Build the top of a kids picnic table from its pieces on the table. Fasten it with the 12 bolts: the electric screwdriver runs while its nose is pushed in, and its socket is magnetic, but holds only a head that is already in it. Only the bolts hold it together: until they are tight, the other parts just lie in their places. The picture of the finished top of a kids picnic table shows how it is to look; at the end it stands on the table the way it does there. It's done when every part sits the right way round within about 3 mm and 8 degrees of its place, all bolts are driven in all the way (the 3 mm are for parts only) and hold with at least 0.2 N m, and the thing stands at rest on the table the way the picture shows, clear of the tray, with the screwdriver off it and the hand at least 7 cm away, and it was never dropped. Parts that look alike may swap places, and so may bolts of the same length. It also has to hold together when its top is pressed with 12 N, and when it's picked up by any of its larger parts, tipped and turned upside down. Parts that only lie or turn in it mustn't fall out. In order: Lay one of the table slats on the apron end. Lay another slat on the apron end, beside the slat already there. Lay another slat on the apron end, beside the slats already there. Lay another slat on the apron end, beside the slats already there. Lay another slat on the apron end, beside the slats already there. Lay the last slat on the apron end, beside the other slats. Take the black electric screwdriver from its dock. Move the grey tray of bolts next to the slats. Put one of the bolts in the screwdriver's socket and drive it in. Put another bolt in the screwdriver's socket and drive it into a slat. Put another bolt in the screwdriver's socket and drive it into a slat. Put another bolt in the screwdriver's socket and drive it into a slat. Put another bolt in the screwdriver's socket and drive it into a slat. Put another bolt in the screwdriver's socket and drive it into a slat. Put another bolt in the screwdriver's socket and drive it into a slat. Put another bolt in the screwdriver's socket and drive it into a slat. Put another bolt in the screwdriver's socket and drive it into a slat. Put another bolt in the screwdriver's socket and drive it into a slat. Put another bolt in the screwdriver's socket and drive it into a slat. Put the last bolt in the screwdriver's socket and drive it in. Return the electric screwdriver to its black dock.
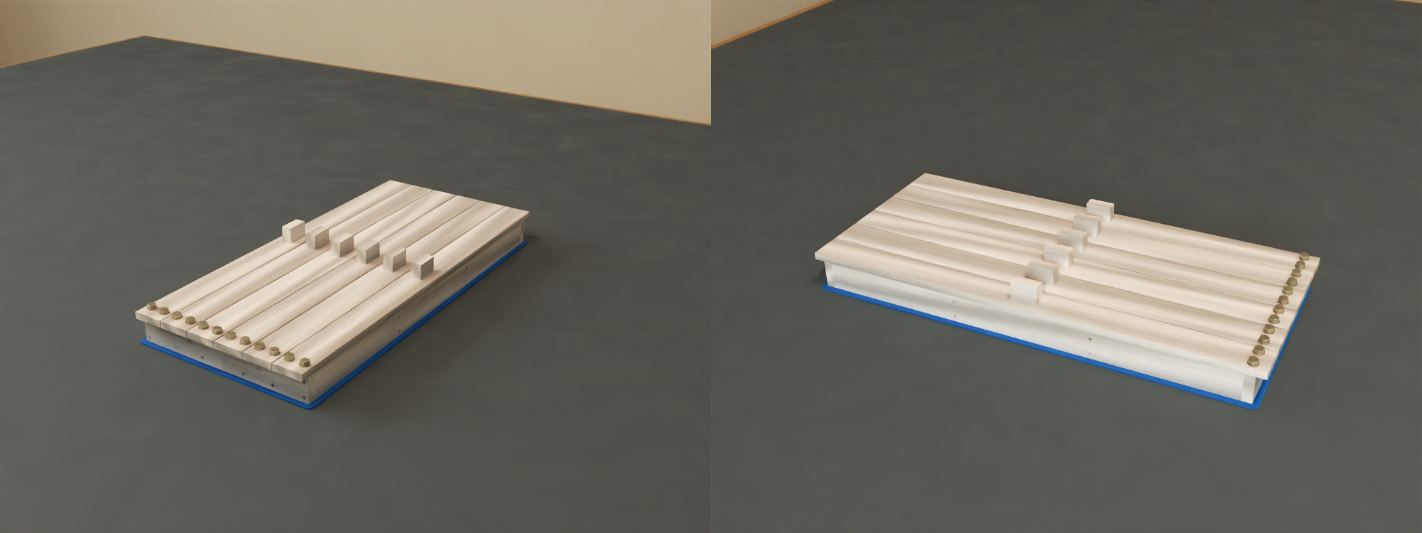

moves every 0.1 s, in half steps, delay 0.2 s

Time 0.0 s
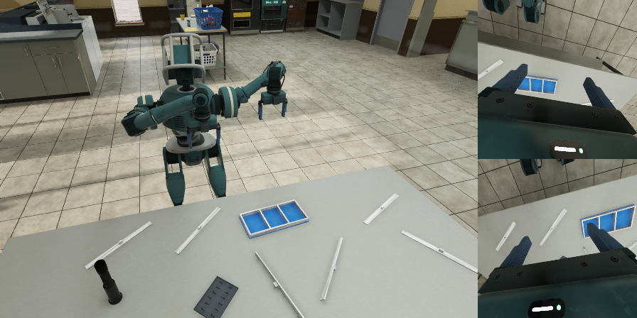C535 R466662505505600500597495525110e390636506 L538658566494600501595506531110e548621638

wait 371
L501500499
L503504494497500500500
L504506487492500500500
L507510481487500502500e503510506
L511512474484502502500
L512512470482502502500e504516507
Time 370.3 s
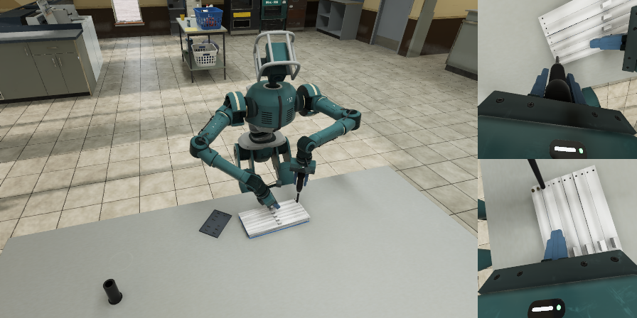C535 R542745489558581510523496403000e452673522 L568716506505600495402506521035e629653550

hold
hold
hold
L500508500
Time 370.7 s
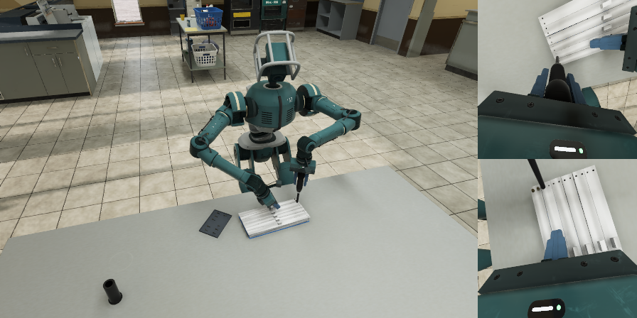C535 R542745489558581510523496403000e452673522 L568716506505600495402506521035e629653550

L500504500
L500500500
L500494500
R499508501 L500484500
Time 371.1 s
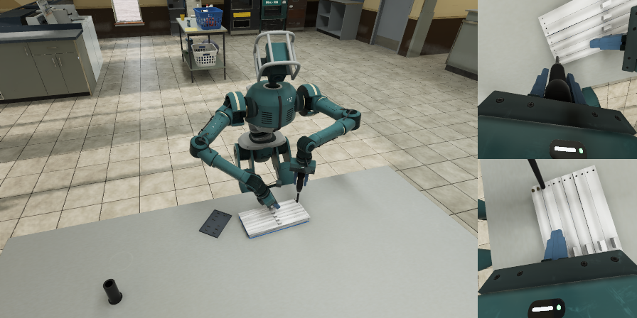C535 R542745489558581510523496403000e452673522 L568715506505600495402506521035e629653550

R499506501 L500474500
R497496503 L501460499
R497486503503500503500 L504454493
R496472499504504504500 L514448488
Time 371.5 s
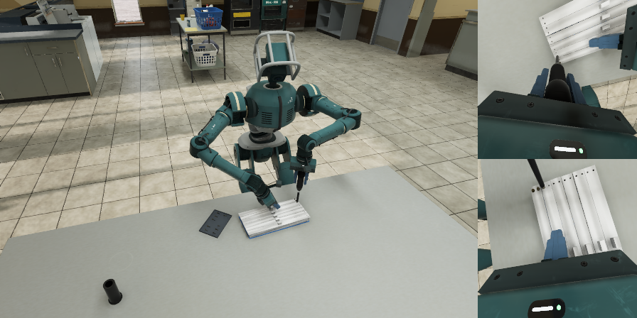C535 R542745489558581510523496403000e451673522 L568713506505600496402506521035e629651550

R490468496507512504514 L521444484
R476474491516528509509e486472503 L529440481
R460486487527546518500 L532438478
R446496482536562523500 L530440477
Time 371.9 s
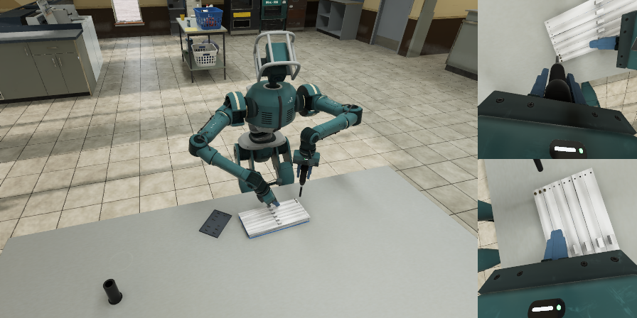C535 R541740489556582511519500402002e450670522 L571702504505600496402506521035e630646551

R434504479540574527500 L526452481
R431506476540580527500 L518466487
R429506476539584529500 L511480491
R430506478538584527500 L504490496
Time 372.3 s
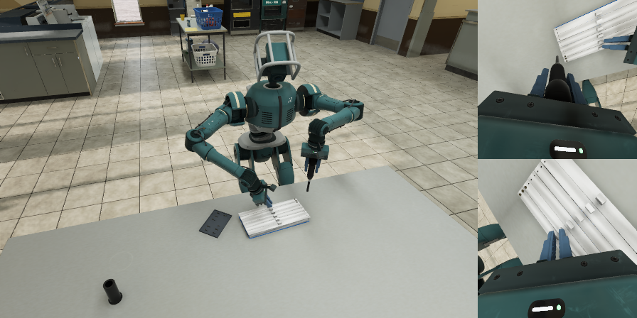C535 R527739488547588509476523406008e446664523 L577690499505600496402506521035e630641552

R430508478535586527500e485476510
R430508478532586525500
R431506476529588525500
R430508478528588523500
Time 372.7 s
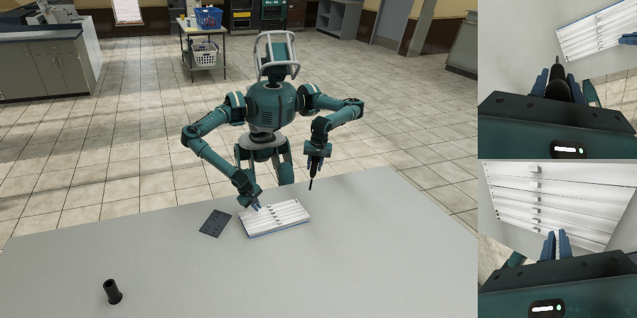C535 R511740488534594509422534447008e442660526 L578688498505600496402506521035e630640552

R430504478525590523500
R430506478522590523500e490484507
R430506478520590522500 Le497504503
R430506478516592521500e492486506
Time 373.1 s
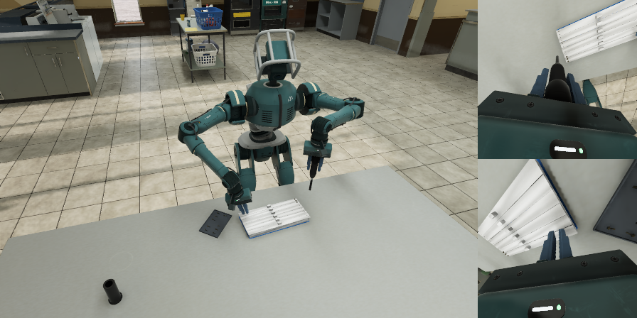C535 R498739487524597509403523512008e439657528 L578688498505600496402506521035e630639552

R429506479516594521500 Le497506503
R431500476512594519500e496482504
R429508479509594520500
R431502474505592518500e493498507
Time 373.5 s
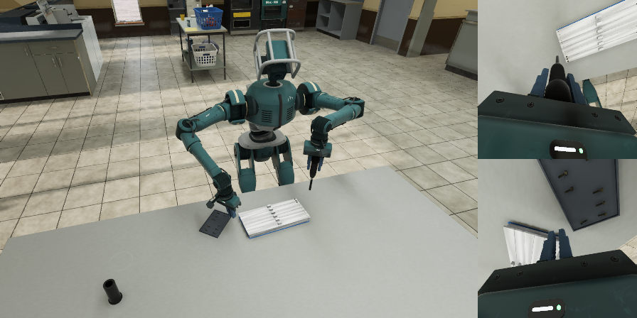C535 R487739484515599508431504572008e437655530 L578687498505600496402506521035e630639552

R432508479505592518500
R437504482503584514500
R447500483500572511500
R460504490500550508500
